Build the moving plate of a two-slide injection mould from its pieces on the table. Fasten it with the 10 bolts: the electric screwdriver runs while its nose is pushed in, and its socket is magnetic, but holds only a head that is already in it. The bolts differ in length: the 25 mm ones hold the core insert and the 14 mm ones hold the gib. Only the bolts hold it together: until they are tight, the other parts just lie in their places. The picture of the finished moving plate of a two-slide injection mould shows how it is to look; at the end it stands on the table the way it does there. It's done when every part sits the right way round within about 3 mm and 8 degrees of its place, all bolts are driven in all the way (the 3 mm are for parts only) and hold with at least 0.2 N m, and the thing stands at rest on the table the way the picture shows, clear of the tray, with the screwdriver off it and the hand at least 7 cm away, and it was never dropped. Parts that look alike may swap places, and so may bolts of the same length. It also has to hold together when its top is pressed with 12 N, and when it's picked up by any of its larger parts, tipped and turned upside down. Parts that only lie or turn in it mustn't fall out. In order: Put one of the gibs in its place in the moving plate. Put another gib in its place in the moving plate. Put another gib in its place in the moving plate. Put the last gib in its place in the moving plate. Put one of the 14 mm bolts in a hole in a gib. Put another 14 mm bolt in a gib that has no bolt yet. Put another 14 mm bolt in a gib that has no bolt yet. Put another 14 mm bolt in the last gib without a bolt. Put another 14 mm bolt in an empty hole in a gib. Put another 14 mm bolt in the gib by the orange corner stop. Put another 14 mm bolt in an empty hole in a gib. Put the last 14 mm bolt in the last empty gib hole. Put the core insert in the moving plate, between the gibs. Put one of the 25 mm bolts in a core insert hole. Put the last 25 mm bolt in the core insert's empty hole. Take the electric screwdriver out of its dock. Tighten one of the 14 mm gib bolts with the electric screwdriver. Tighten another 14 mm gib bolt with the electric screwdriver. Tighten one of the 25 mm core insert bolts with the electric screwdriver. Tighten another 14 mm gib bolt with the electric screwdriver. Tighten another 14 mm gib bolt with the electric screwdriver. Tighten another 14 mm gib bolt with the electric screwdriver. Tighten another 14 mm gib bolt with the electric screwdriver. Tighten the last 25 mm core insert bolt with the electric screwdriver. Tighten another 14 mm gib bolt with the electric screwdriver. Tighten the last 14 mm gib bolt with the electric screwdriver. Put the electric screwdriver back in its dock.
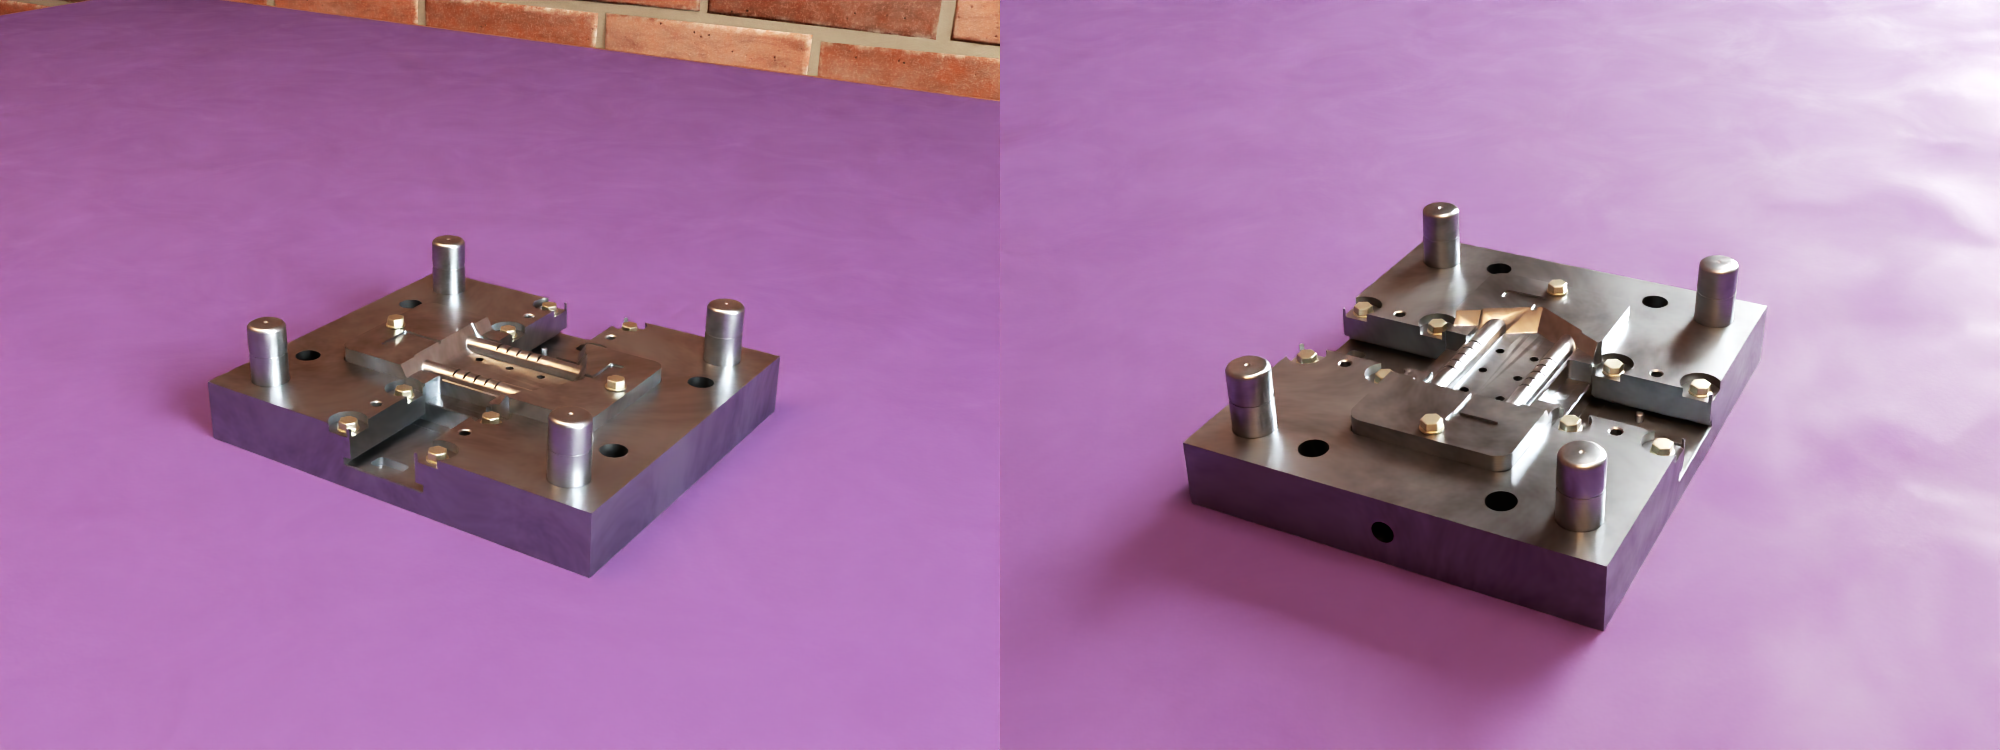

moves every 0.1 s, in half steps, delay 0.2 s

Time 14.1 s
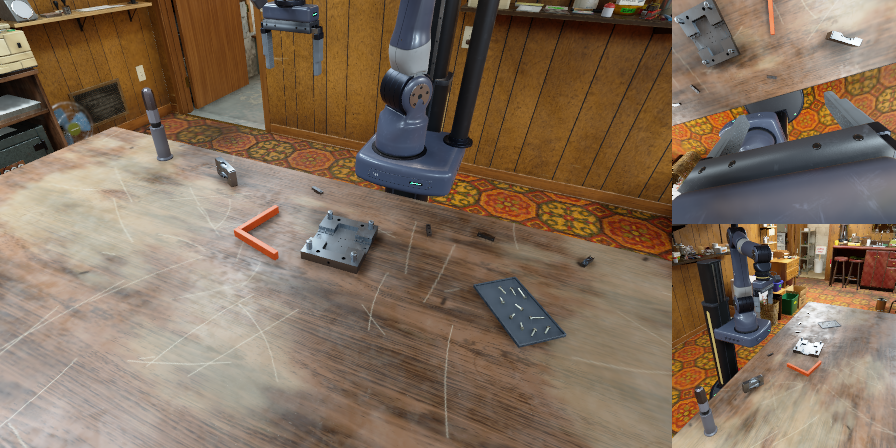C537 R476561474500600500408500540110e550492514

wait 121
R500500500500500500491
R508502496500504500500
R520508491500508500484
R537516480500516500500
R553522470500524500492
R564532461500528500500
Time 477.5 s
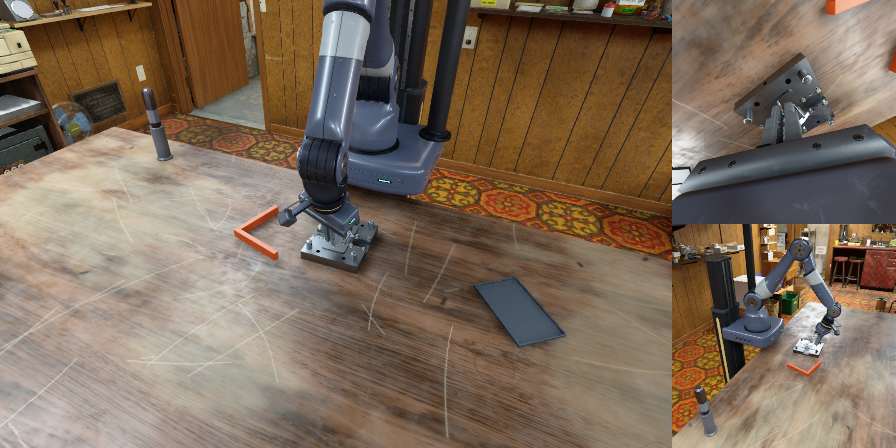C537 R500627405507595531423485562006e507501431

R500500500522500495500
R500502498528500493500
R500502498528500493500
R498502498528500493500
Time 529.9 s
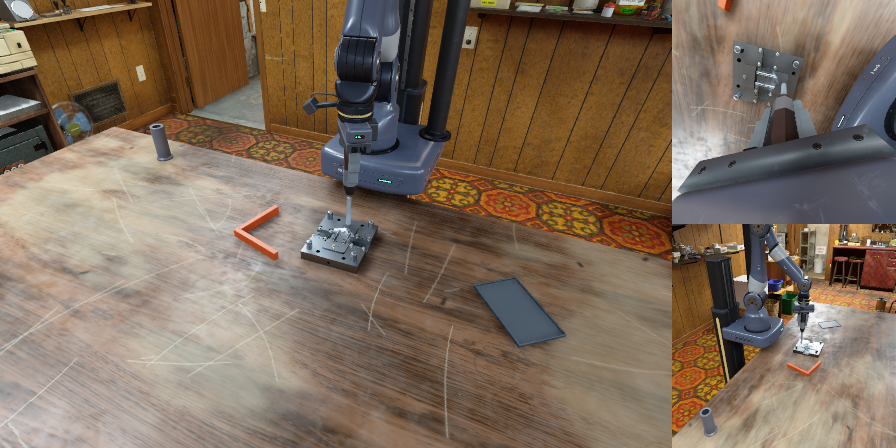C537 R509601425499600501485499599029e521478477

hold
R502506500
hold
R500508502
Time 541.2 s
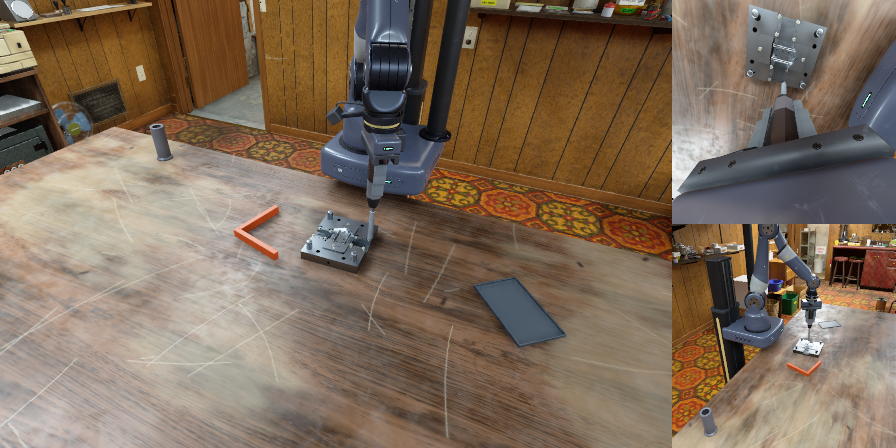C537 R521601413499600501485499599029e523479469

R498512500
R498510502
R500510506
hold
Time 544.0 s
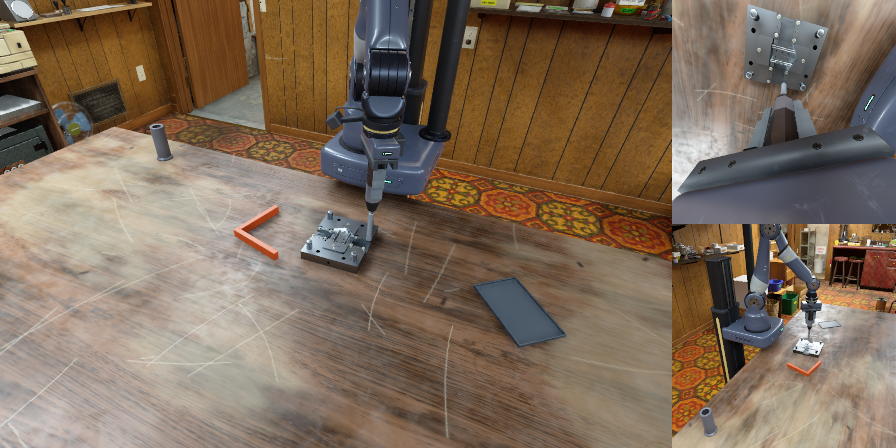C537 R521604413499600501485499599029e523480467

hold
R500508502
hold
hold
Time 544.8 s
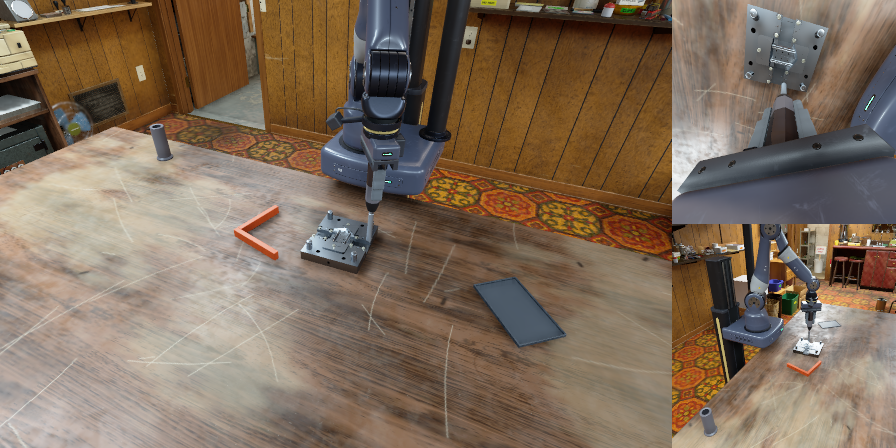C537 R521604413499600501485499599029e523480466

hold
hold
hold
hold
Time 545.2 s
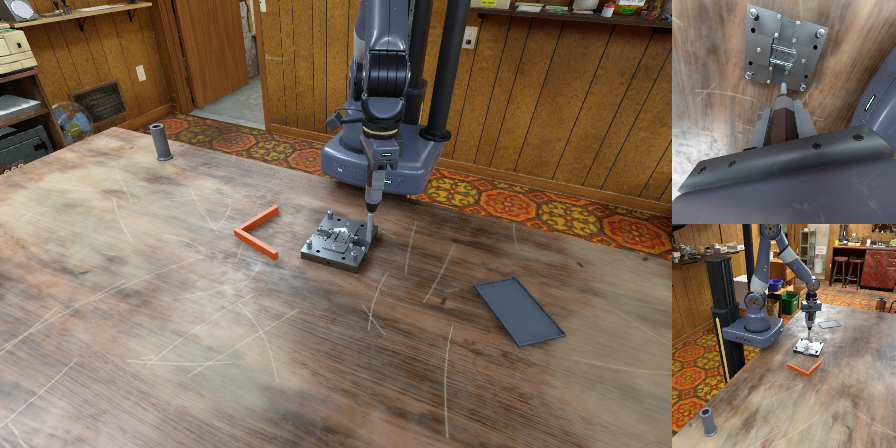C537 R520604413499600501485499599029e523480466

hold
hold
hold
hold
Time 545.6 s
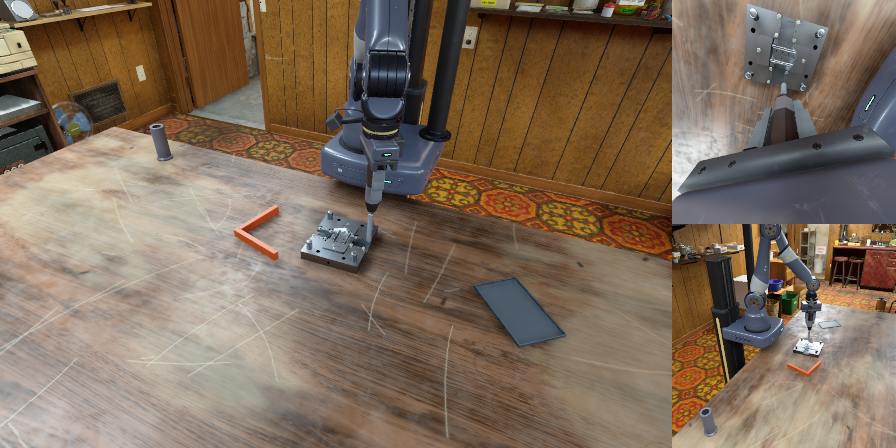C537 R520604413499600501485499599029e523480466

hold
hold
hold
hold
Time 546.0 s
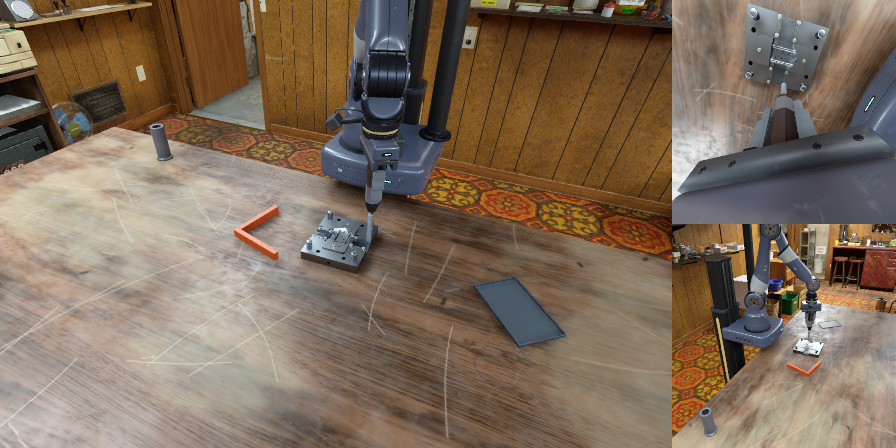C537 R520604413499600501484499599029e523480466

hold
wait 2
R500504502
R500502502
R500496502
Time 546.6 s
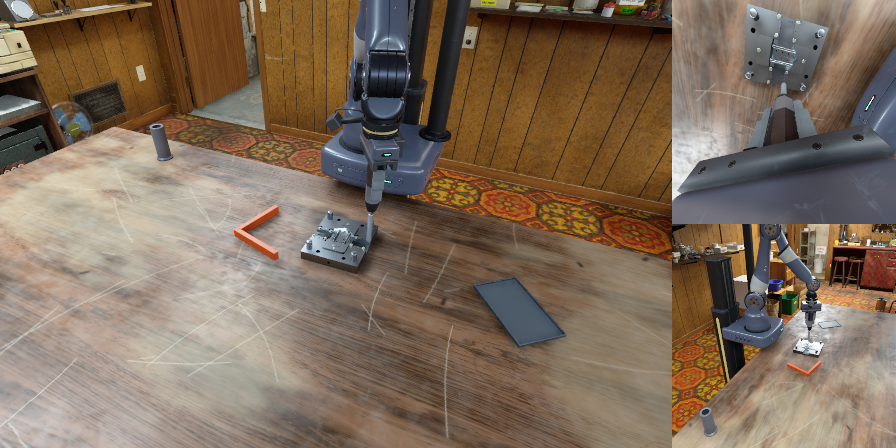C537 R520604413499600501485499599029e523480466

R500488502
R498480498
R496472490
R489474480
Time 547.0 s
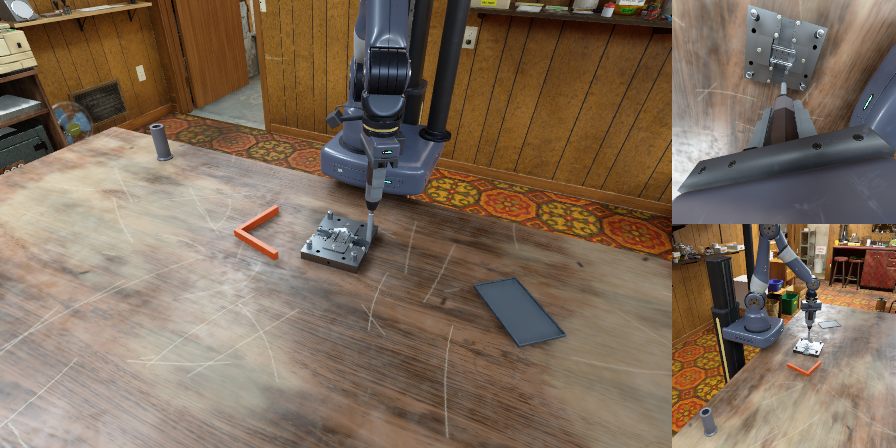C537 R521603413499600501485499599029e523480468

R487482469
R487494469
R489506474
R493512486
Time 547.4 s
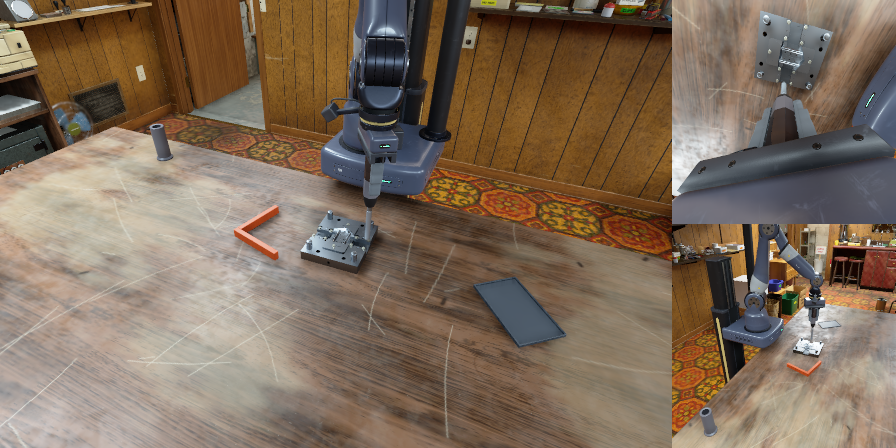C537 R519598408499600501485499599029e522479468

R496514496
R498510500
R498508500
R498508500
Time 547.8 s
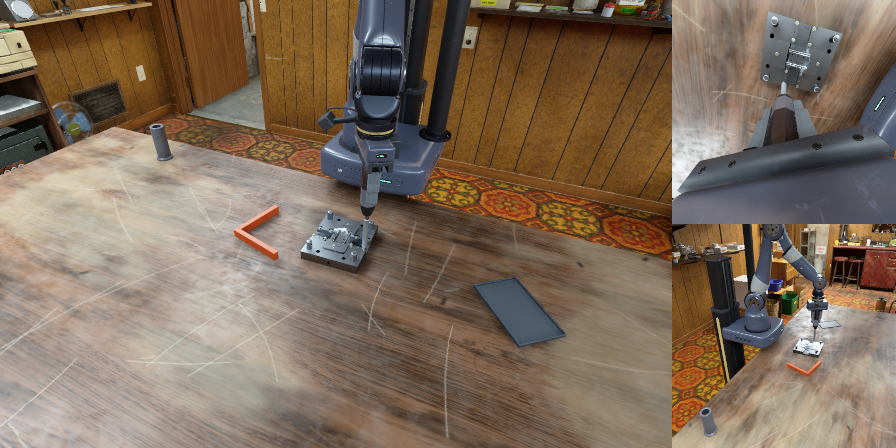C537 R517601405499600501485499599029e522481463

R500512500
R500510500
R500510502
hold
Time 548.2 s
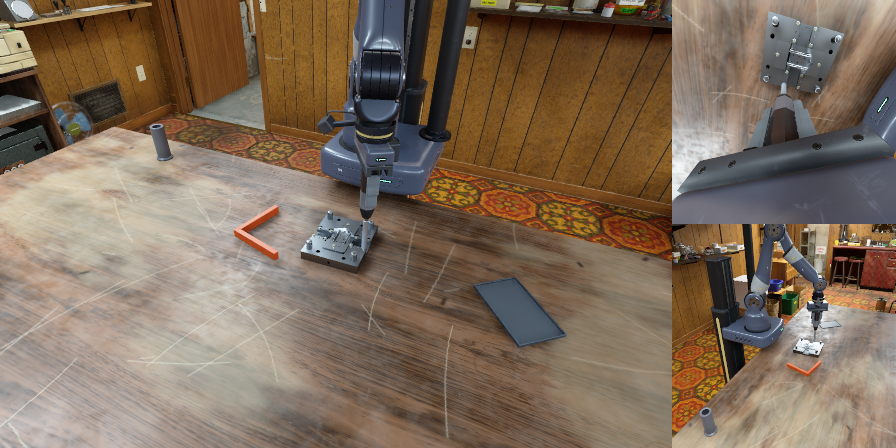C537 R517602405499600501485499599029e521481462

R500508500
hold
R500510502
hold
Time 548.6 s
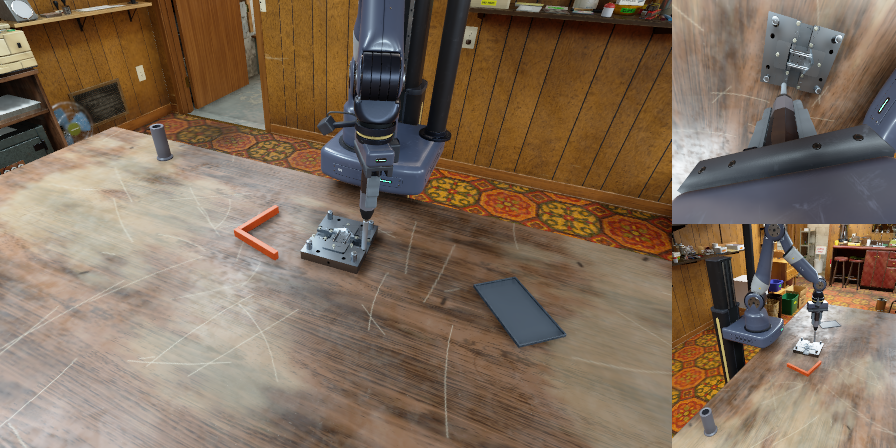C537 R517603405499600501485499599029e521481461

hold
hold
hold
hold
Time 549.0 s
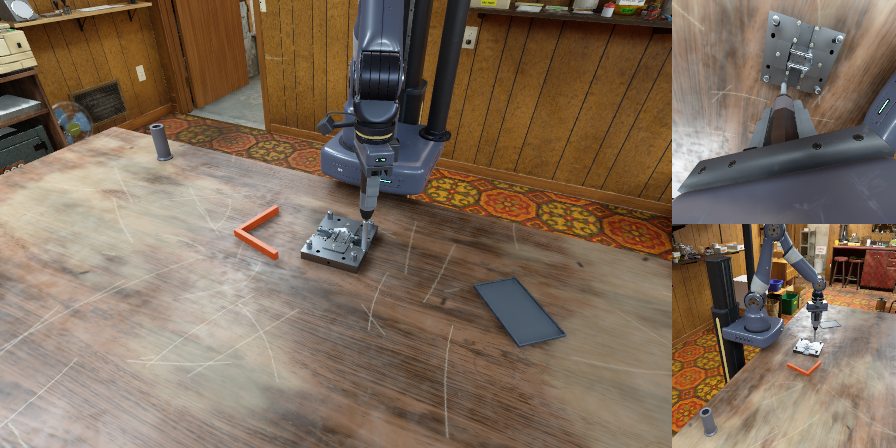C537 R517603405499600500484500599029e521481462

R498510500
hold
hold
R500512498
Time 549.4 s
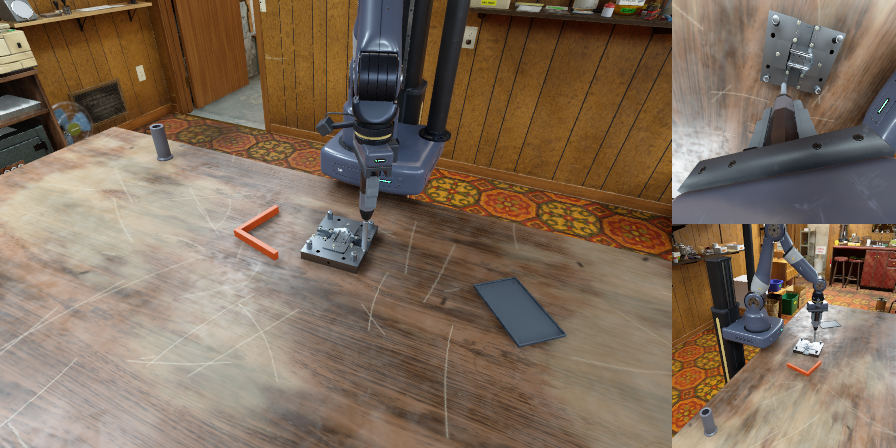C537 R517603405500600500484500599029e521481461

hold
hold
hold
hold
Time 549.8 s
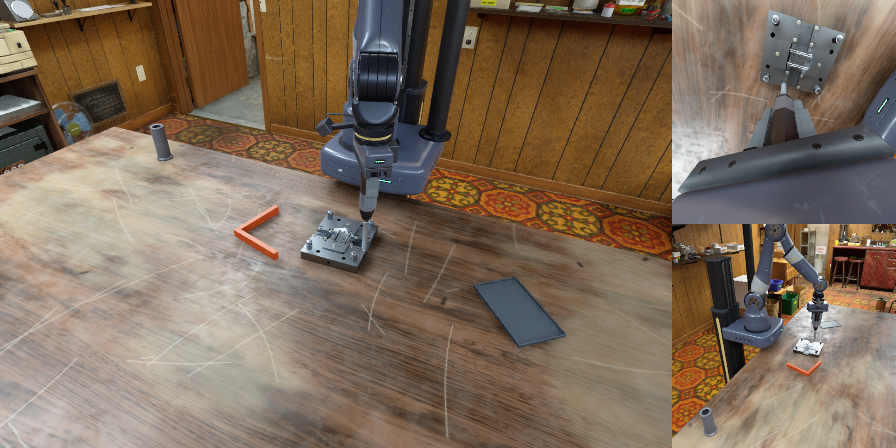C537 R517603405500600500484500599029e521482461

R498510498
hold
R500510504
hold
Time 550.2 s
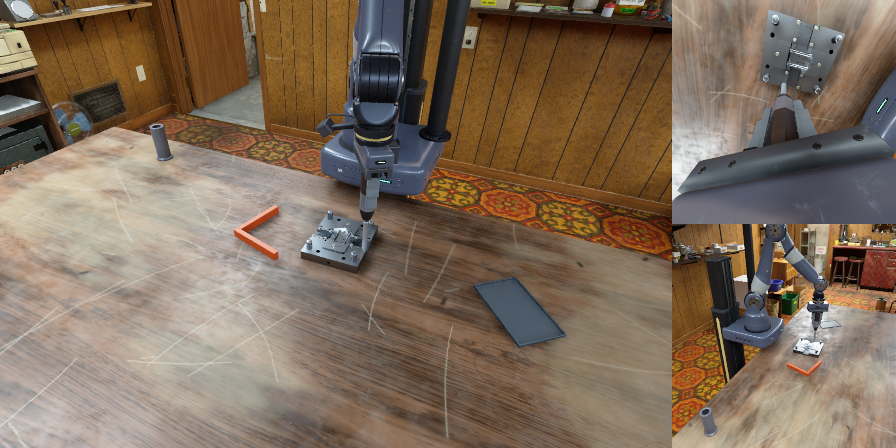C537 R517603405501600501484499599029e521482460

hold
hold
hold
hold
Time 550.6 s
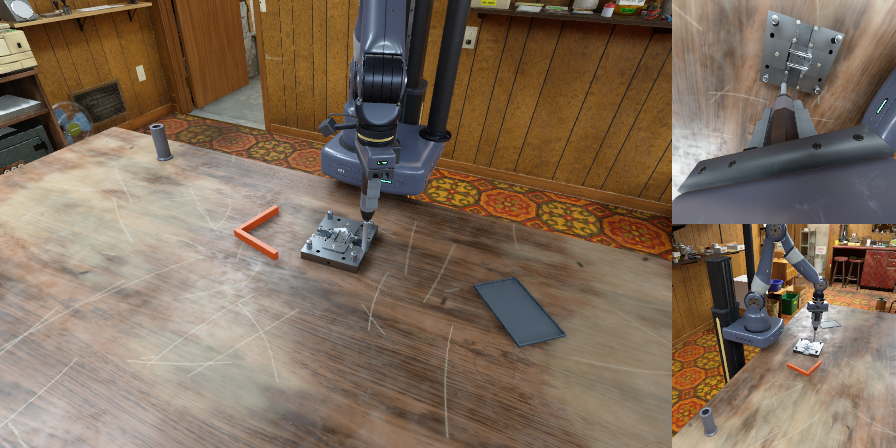C537 R517603405500600502484498599029e522482460

R502510498
hold
R498510500
hold
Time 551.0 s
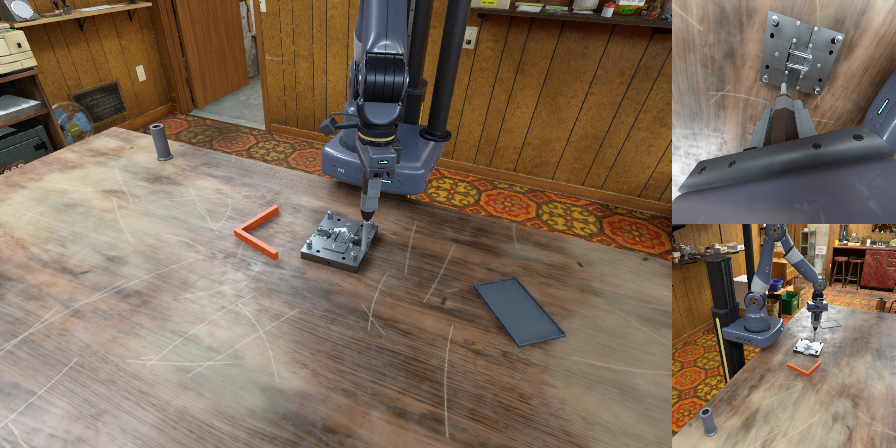C537 R518603405498600502484498599029e522482461

hold
hold
hold
R498510502
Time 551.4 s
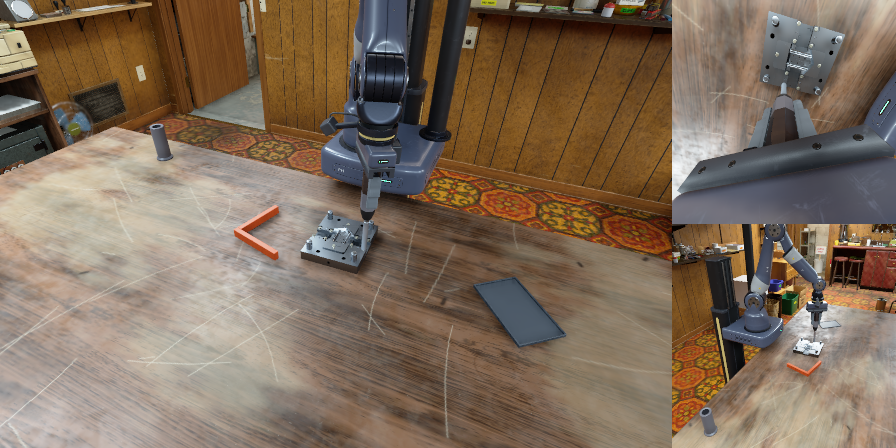C537 R518603405498600501484498599029e522482461

hold
R502510498
hold
hold
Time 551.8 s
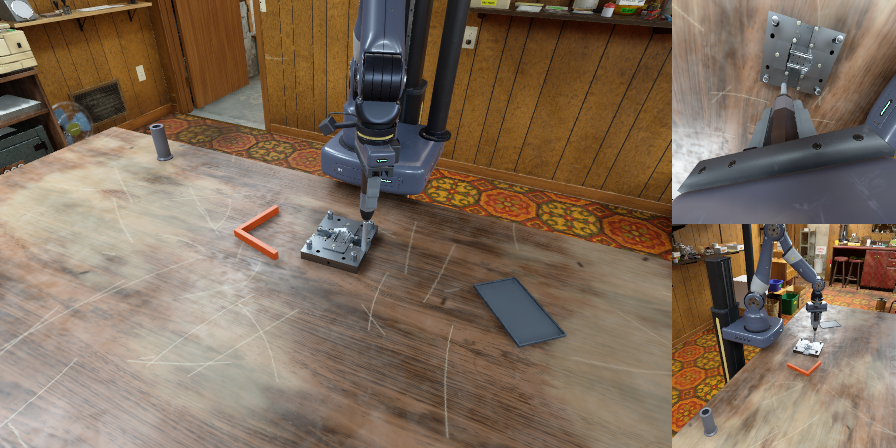C537 R518604405497600500484499599029e522481462

hold
R502510500
hold
hold
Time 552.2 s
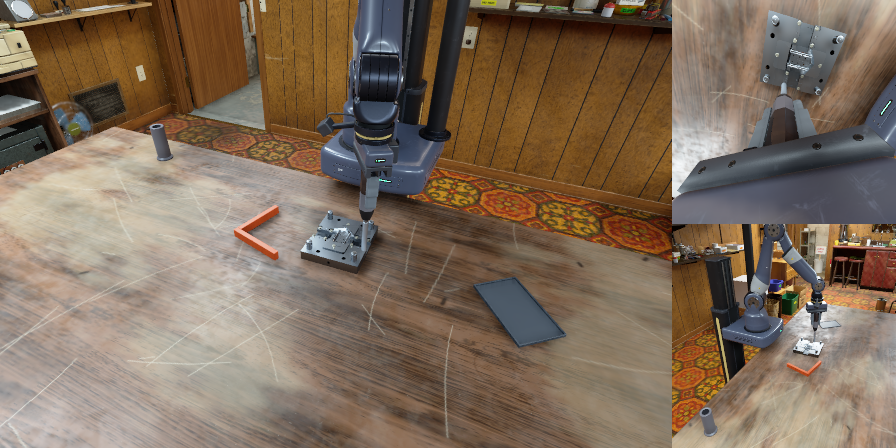C537 R517604406498600499484501599029e521481462

R498510502
hold
hold
hold
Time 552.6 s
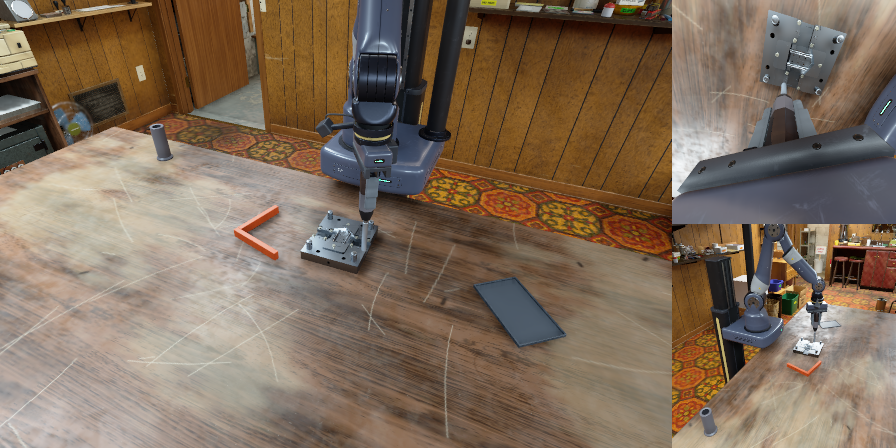C537 R517604406499600499484501599029e521482461

hold
hold
hold
hold
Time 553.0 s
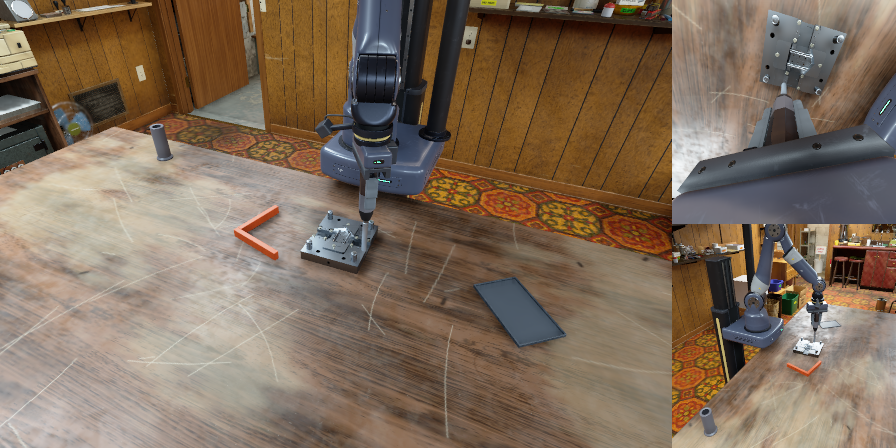C537 R517604406500600499484501599029e521482461

hold
R500506502
hold
hold
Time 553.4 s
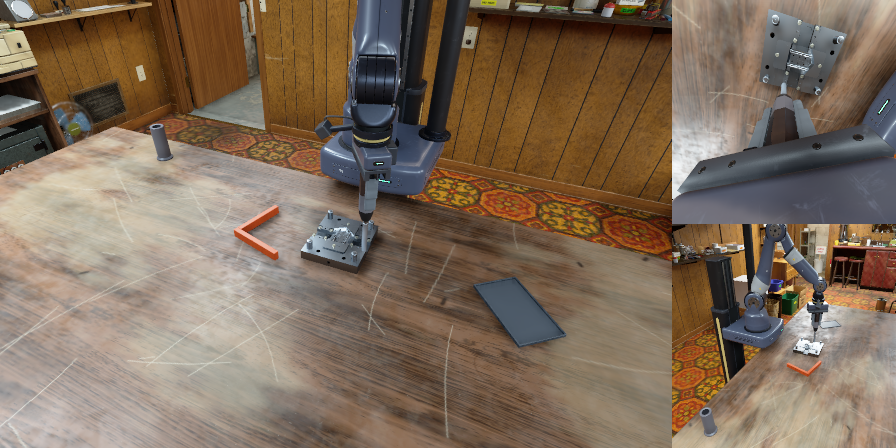C537 R517604405501600501484499599029e521482460

hold
hold
hold
hold
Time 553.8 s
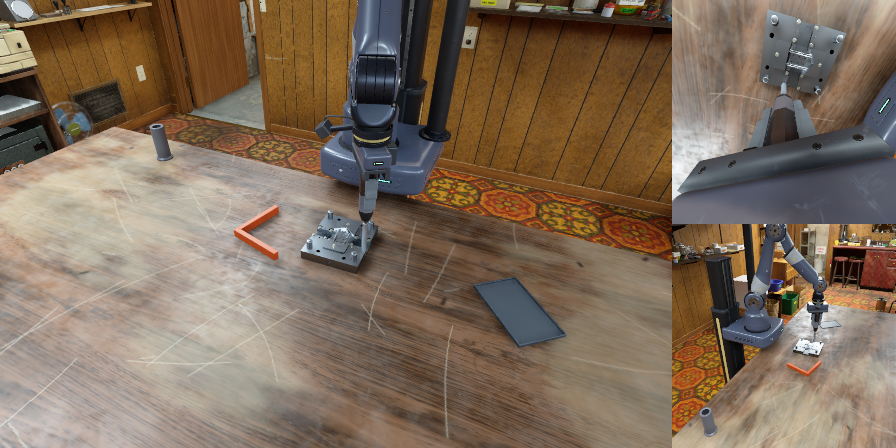C537 R517604405501600501485499599029e521482460

R504506502
hold
hold
R502508502
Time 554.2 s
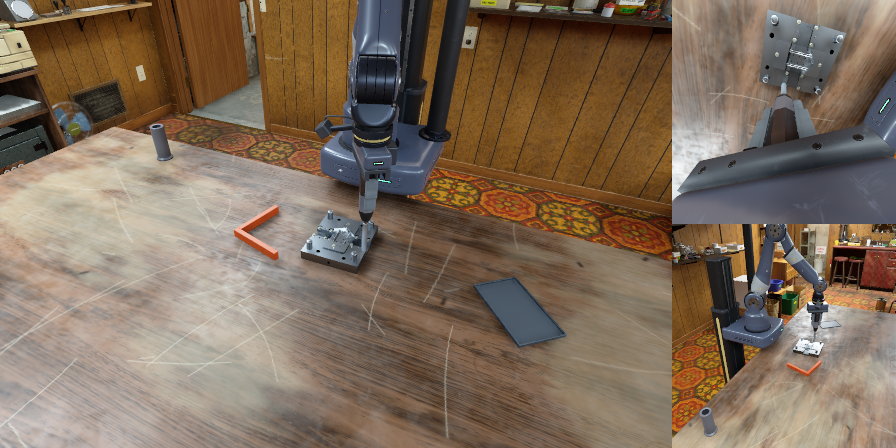C537 R517604405501600501485499599029e521482460

hold
hold
hold
hold
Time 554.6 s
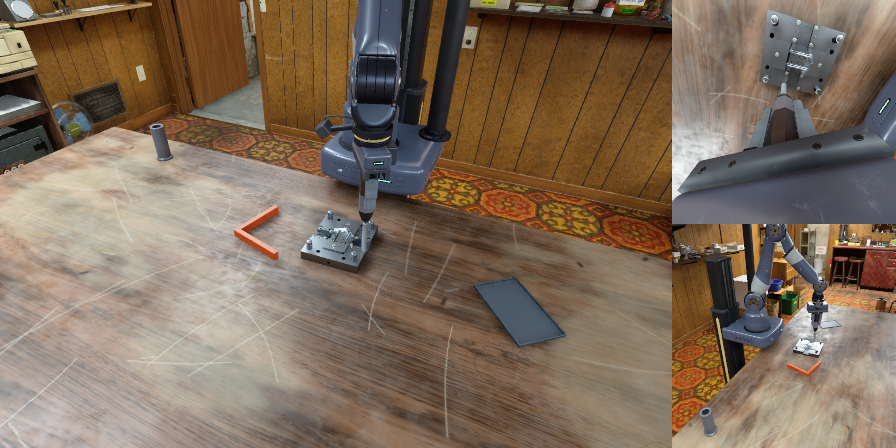C537 R517604405501600501485499599029e521482460

hold
hold
hold
R502506500
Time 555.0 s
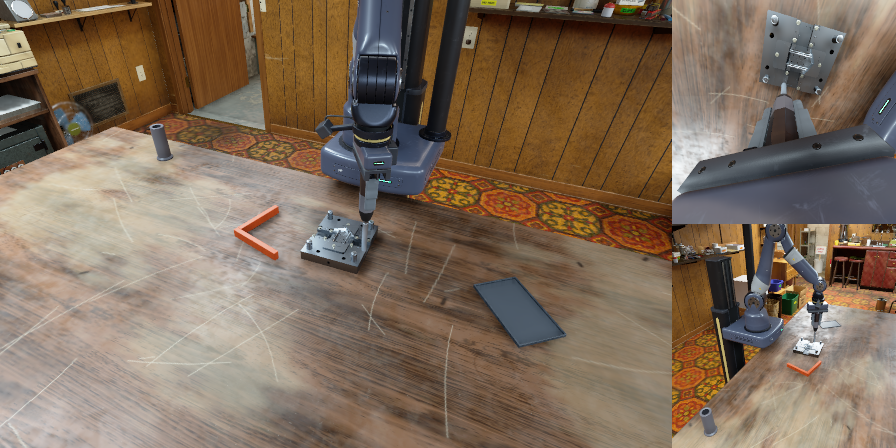C537 R517604405501600501485499599029e521482460

R502504500
R502500500
R502494500
R500486500
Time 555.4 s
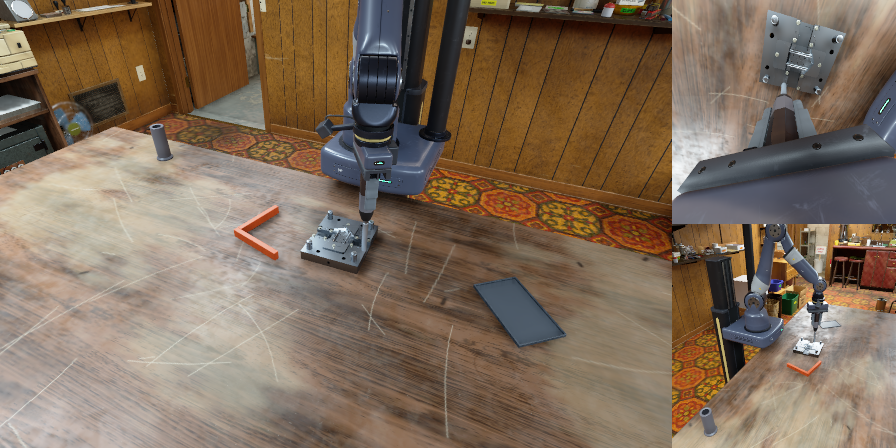C537 R517604405500600501485499599029e521482460

R494480502
R486468505
R474462509
R470464511
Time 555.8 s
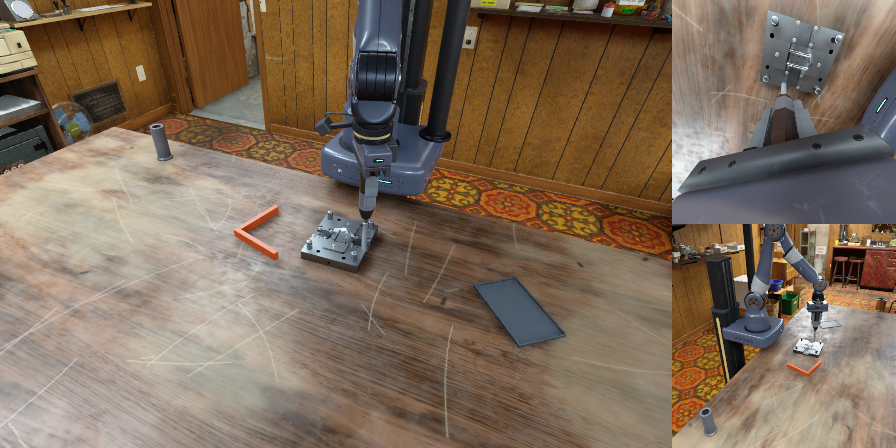C537 R516603405502600501485500599029e521482462

R473472515
R481478513
hold
R496480502
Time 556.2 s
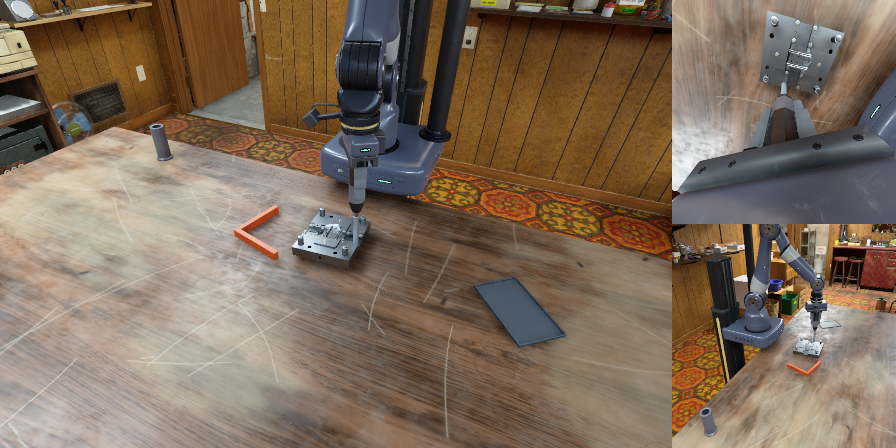C537 R511600407502600498485502599029e520480466

hold
hold
hold
hold
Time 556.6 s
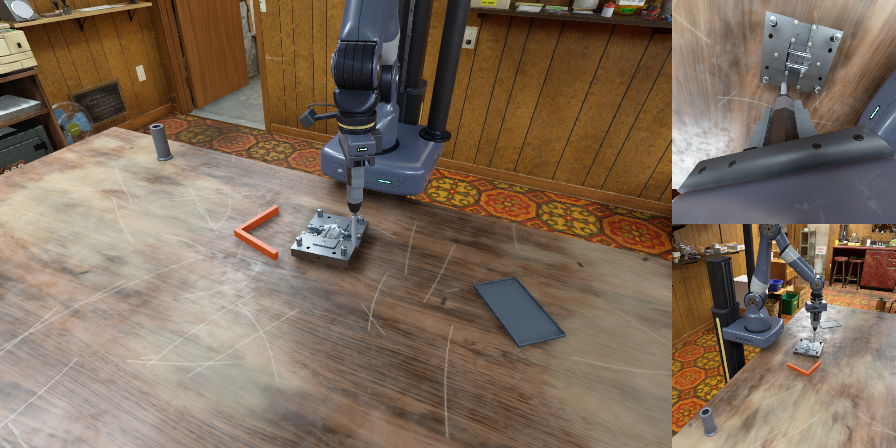C537 R511600407503600498485503599029e519480467

hold
hold
hold
hold
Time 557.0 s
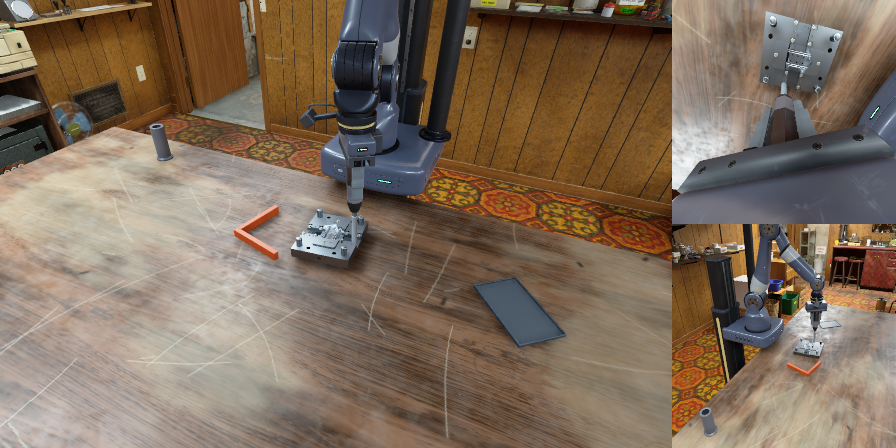C537 R511600407503600498485503599029e519480466

hold
hold
hold
hold
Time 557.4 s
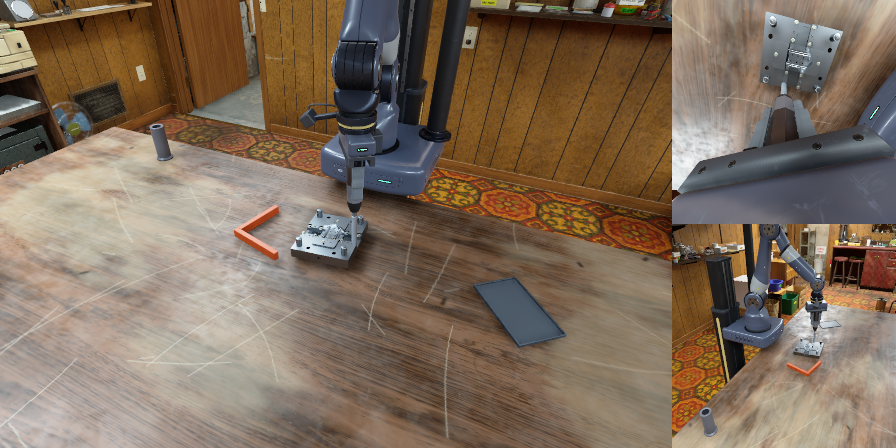C537 R511600407503600498485503599029e519480466

hold
hold
hold
hold
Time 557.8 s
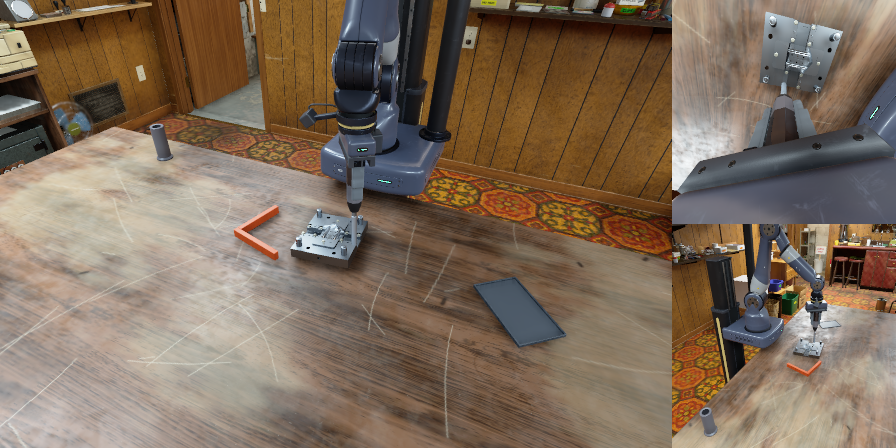C537 R511600407503600498485503599029e519480466

hold
hold
hold
hold
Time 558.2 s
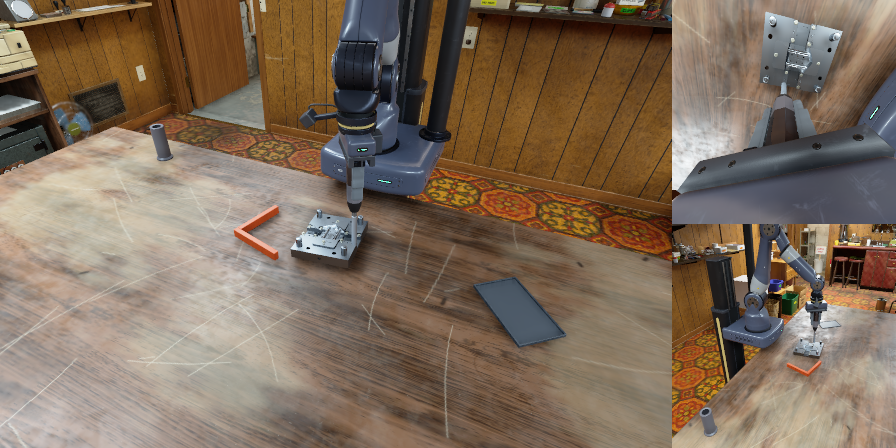C537 R511600407503600498485503599029e519480466

hold
hold
hold
hold
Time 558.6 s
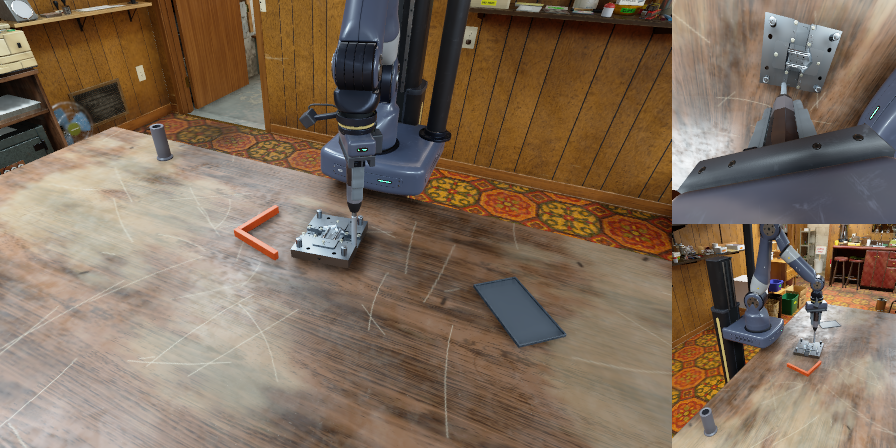C537 R511600407503600498485503599029e519480466

hold
hold
hold
hold
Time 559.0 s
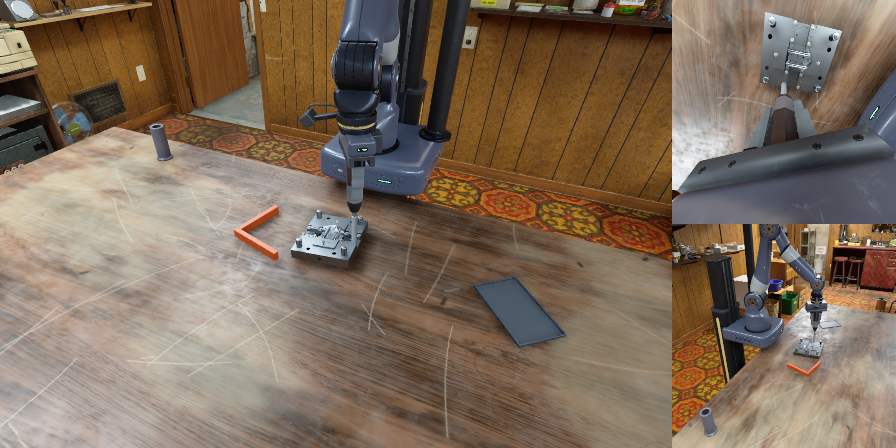C537 R511600407503600498485503599029e519480466

hold
hold
hold
hold
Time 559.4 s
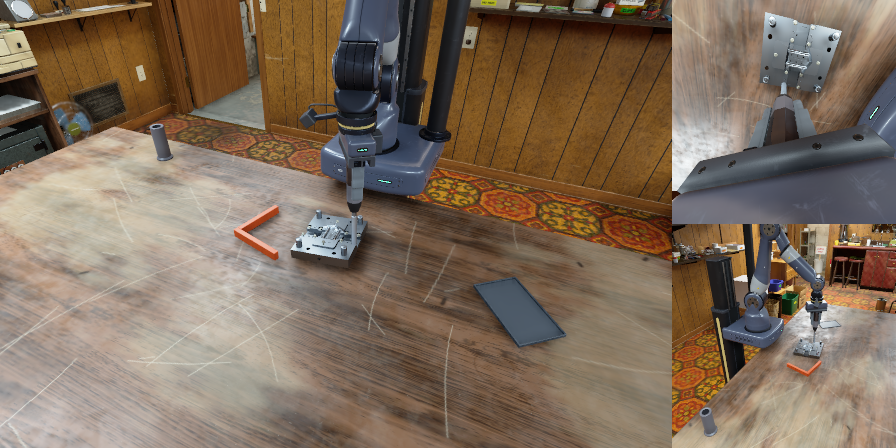C537 R511600407503600498485502599029e519480466

hold
hold
hold
hold
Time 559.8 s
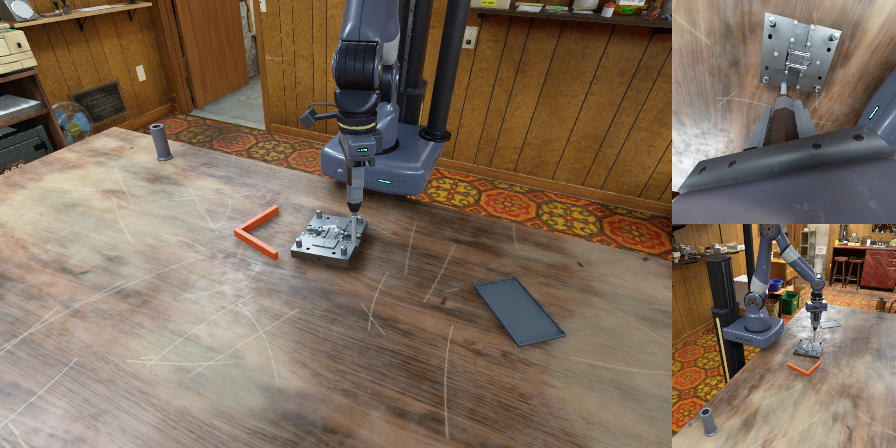C537 R511600407503600498485502599029e519480466

hold
hold
hold
hold
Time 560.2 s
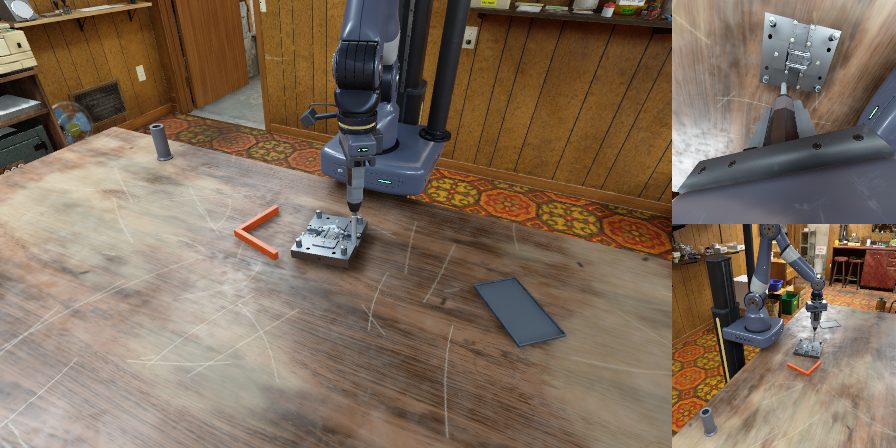C537 R511600407503600498485502599029e519480466

hold
hold
hold
hold
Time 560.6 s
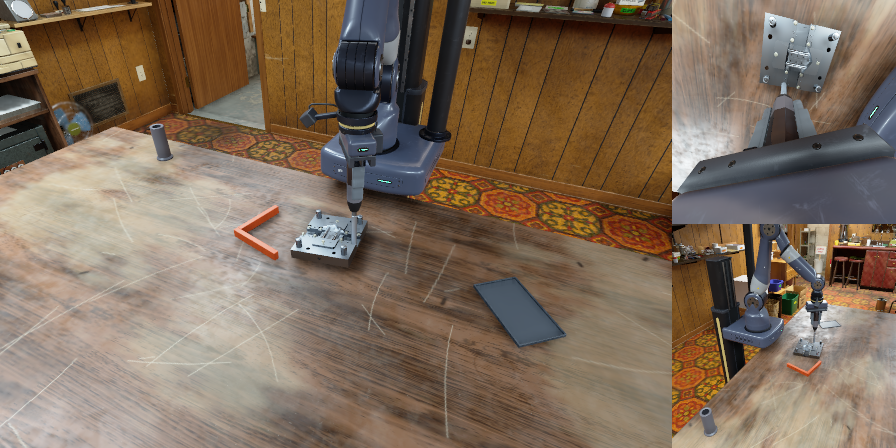C537 R511600407502600499485502599029e519480466

hold
hold
hold
hold
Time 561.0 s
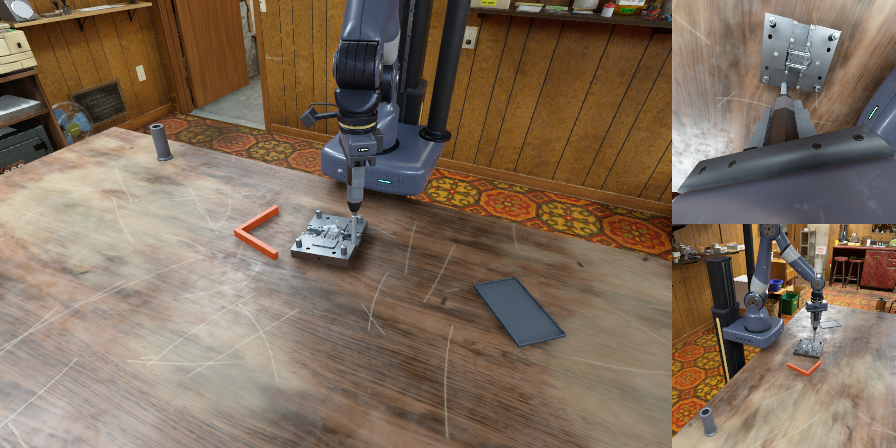C537 R511599407502600499485502599029e519480466

hold
hold
hold
hold
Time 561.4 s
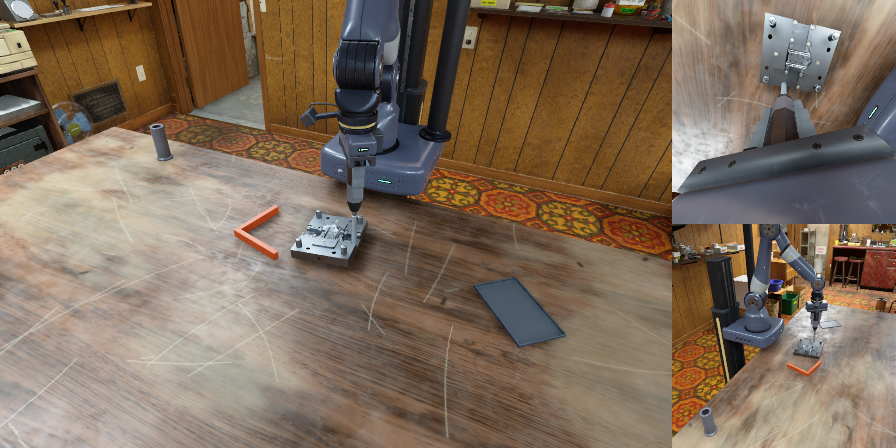C537 R511599407502600499485502599029e519480466

hold
hold
hold
hold
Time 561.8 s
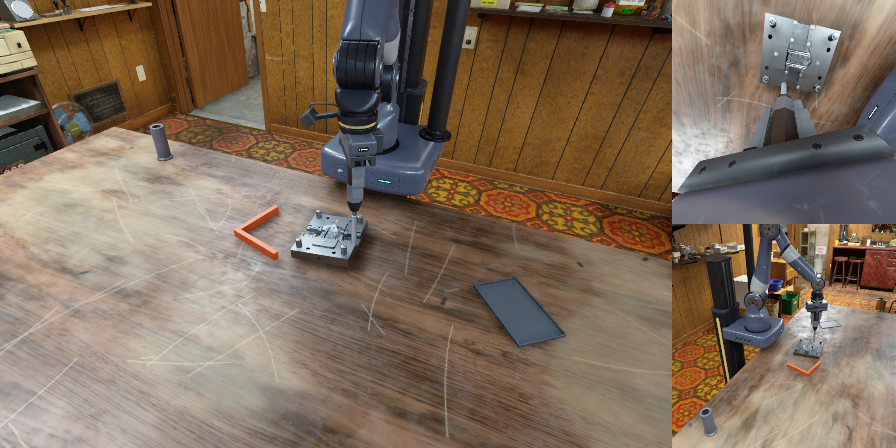C537 R511599407502600499485501599029e519480466

hold
hold
hold
hold
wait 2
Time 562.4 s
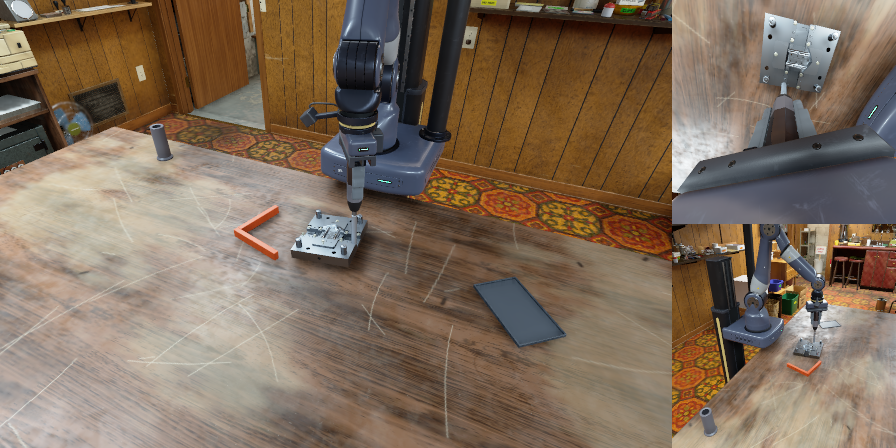C537 R511599407502600499485501599029e519480466

hold
hold
hold
hold
